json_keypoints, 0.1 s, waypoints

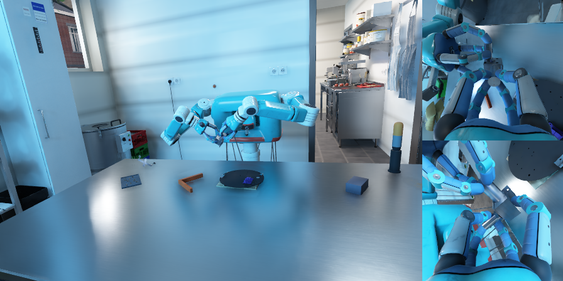R 408 -95 190, -27 75 -60, -30 -66 -69, 10, tips 0 -12 122, 47 0 123, 0 11 123, -22 0 122. L 449 -47 206, -27 -70 -66, -85 50 -18, 13, tips 0 16 121, 12 0 122, 0 -11 122, -15 0 123. Base. Camera 1599 291 483, -91 -32 -24, -31 95 -9
{"right": {"points": [440.2, -184.9, 262.0, 412.1, -84.8, 200.3, 403.2, -104.3, 179.8], "thumb": [0.0, -12.2, 121.9], "index": [47.2, 0.0, 122.8], "middle": [0.0, 10.8, 122.8], "ring": [-21.9, 0.0, 122.2]}, "left": {"points": [482.0, 37.1, 284.9, 435.3, -38.5, 202.6, 463.5, -55.1, 208.6], "thumb": [0.0, 15.5, 121.5], "index": [11.5, 0.0, 122.3], "middle": [0.0, -11.1, 122.4], "ring": [-14.9, 0.0, 122.8]}, "base": [0.0, 0.0, 0.000]}

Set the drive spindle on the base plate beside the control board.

{"right": {"points": [439.5, -184.9, 262.8, 410.5, -88.1, 197.3, 404.6, -101.3, 183.5], "thumb": [0.0, 16.4, 98.0], "index": [-3.8, 2.0, 99.9], "middle": [0.0, -30.3, 80.4], "ring": [19.1, 1.0, 89.2]}, "left": {"points": [481.5, 36.7, 285.5, 440.5, -42.3, 204.4, 457.5, -52.3, 208.0], "thumb": [-2.0, -10.4, 102.5], "index": [-18.5, 7.0, 97.3], "middle": [-6.0, 15.9, 102.3], "ring": [23.1, 6.0, 89.7]}, "base": [-0.5, 0.0, 0.000]}
